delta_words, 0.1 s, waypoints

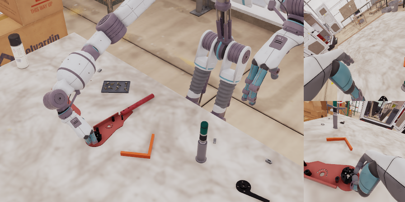R -310 1190 1091, 16 96 23, 61 9 -79, 0, tips 25 45 133, 27 71 134, 9 56 79. L 303 655 801, 0 100 0, 71 0 71, 119, tips 21 13 152, 30 -130 154, 6 -130 154. Base. Camera 1970, -2 66 75, 100 3 0

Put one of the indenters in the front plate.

R up 5 tipaway 0t501506497i501498498m500500501 L near 1 tipaway 0 B500500500
